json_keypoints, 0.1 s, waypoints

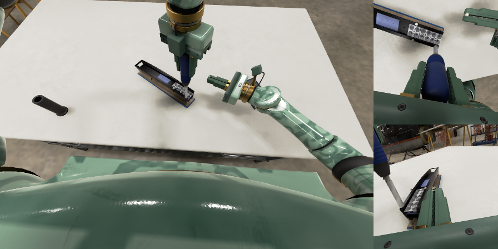R 501 -66 109, 43 90 -7, 90 -43 0, 2. L 445 24 210, 0 0 -100, -49 -87 0, 32. Base. Camera 163 3 489, 36 2 -93, 7 -100 0
{"right": {"points": [449.5, -174.6, 117.8, 490.7, -61.7, 109.3, 510.3, -71.0, 109.2]}, "left": {"points": [444.7, 24.5, 329.8, 431.7, 1.5, 209.8, 457.6, 47.2, 209.8]}, "base": [0.0, 0.0, 0.000]}

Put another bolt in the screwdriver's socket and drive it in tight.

{"right": {"points": [449.7, -175.2, 117.4, 491.7, -62.7, 108.8, 509.8, -71.2, 108.7]}, "left": {"points": [445.3, 25.2, 326.4, 439.7, 16.5, 206.4, 450.1, 34.2, 206.4]}, "base": [0.0, -0.6, 0.000]}
